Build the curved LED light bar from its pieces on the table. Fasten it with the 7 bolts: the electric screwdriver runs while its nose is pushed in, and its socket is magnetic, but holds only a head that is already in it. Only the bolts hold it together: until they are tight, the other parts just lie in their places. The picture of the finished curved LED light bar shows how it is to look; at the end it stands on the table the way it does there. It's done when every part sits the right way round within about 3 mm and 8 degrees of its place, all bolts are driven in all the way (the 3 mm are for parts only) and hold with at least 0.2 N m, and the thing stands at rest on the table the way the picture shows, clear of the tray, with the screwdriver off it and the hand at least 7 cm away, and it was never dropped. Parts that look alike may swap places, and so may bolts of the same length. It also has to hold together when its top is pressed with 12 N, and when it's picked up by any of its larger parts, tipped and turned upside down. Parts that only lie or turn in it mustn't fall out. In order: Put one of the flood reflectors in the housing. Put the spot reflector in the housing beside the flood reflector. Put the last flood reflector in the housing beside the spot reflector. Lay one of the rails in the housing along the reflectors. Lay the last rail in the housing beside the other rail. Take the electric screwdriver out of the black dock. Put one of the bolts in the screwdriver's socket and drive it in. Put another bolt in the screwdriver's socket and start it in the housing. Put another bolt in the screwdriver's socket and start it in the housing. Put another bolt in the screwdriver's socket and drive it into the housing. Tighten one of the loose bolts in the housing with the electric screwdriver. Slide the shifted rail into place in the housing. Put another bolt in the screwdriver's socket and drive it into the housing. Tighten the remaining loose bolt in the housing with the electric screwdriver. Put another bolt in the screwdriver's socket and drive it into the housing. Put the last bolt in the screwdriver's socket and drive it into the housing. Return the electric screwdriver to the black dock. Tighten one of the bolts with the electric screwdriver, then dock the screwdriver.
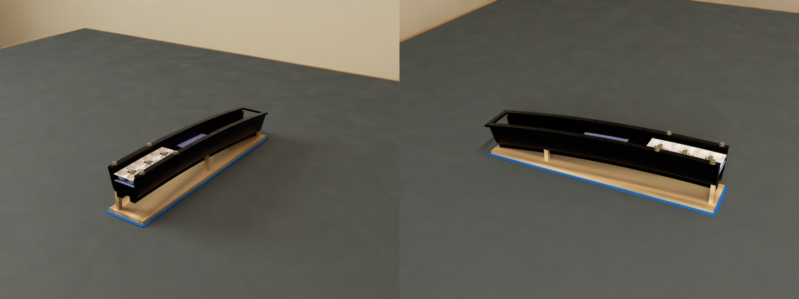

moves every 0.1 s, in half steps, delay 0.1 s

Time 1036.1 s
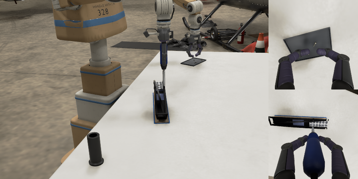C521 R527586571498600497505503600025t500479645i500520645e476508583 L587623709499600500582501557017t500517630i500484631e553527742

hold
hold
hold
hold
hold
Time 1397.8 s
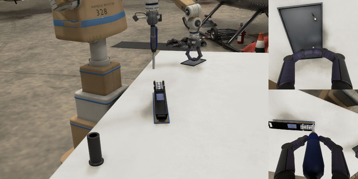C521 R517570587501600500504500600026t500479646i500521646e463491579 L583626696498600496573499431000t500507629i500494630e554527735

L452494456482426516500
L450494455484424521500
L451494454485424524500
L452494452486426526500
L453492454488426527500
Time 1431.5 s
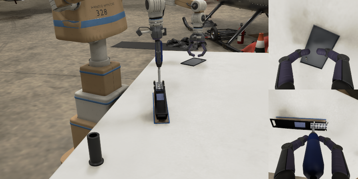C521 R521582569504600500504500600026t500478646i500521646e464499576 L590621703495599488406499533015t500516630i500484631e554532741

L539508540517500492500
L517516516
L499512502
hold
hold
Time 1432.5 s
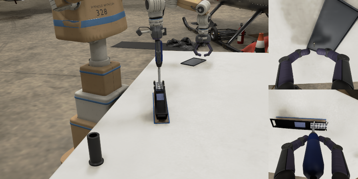C521 R521582569504600500504500600026t500478646i500521646e464499576 L600624711500600499405500532015t500516630i500484631e553533727

hold
hold
hold
hold
hold
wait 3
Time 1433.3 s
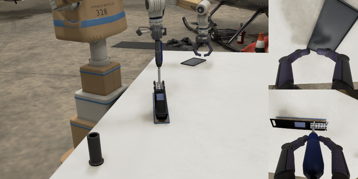C521 R521582569504600500504500600026t500478646i500521646e464499576 L600624711500600499405500532015t500516630i500484631e553533727

hold
hold
hold
hold
hold
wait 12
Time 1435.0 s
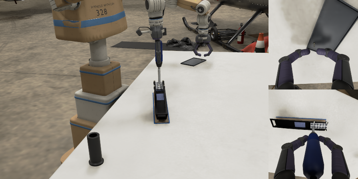C521 R521582569504600500504500600026t500478646i500521646e464499576 L600624711500600499405500532015t500516630i500484631e553533727

R495498502
R494500504
hold
hold
R495498502
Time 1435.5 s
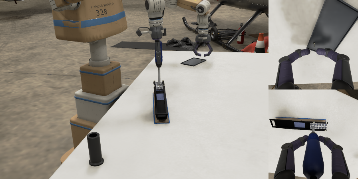C521 R521583569504600500504500600026t500478646i500521646e464499576 L600624711500600499405500532015t500516630i500484631e553533727

hold
R496500500
hold
R496500500
hold
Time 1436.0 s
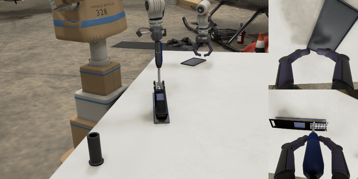C521 R521584569504600500504500600026t500478646i500521646e464500576 L600624711500600499405500532015t500516630i500484631e553533727

R495500502
R495500502
hold
R496496500
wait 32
R496494500
R496492500
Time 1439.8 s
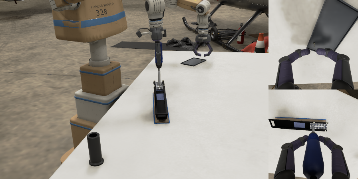C521 R521584569504600500504500600026t500479646i500521646e464500576 L600624711500600499405500532015t500516630i500484631e553533727

hold
R493494501
hold
hold
Ri500477491
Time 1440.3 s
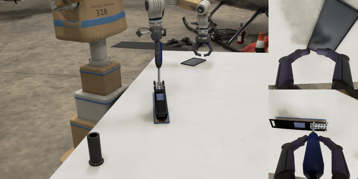C521 R521583569504600500504500600026t500479646i500521646e464499576 L600624711500600499405500532015t500516630i500484631e553533727

R497498501
R496500500
R495500502
R495500502
hold
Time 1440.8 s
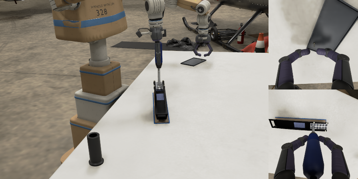C521 R521584569504600500504500600026t500479646i500521646e464500576 L600624711500600499405500532015t500516630i500484631e553533727

R496500500
R496502500
R496496500
hold
hold
R495496502
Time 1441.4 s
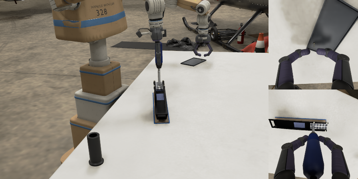C521 R521584569504600500504500600026t500479646i500521646e464500576 L600624711500600499405500532015t500516630i500484631e553533727

hold
hold
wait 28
R496494500
hold
R493494501
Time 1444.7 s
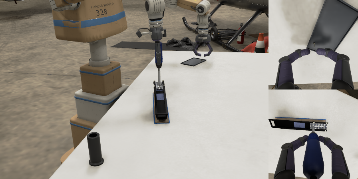C521 R521584569504600500504500600026t500479646i500521646e464500576 L600624711500600499405500532015t500516630i500484631e553533727

R493494501
hold
hold
R496498500
hold
hold
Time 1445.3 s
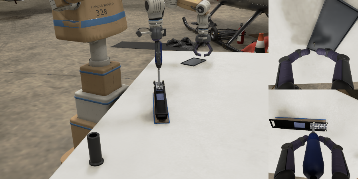C521 R521584569504600500504500600026t500479646i500521646e464500575 L600624711500600499405500532015t500516630i500484631e553533727

R495498502
R495500502
hold
R494500499
R496496500
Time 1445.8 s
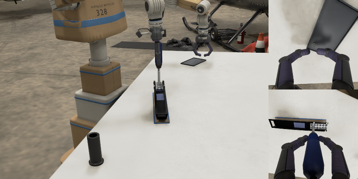C521 R521584569504600500504500600026t500479646i500521646e464500575 L600624711500600499405500532015t500516630i500484631e553533727

hold
hold
hold
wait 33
R493494501
hold
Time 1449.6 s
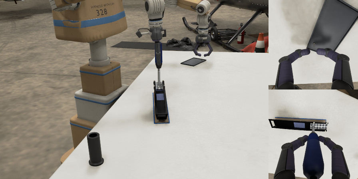C521 R521584569504600500504500600026t500479646i500521646e464500575 L600624711500600499405500532015t500516630i500484631e553533727

R496494500
R496496498
hold
R496498500
R495498502
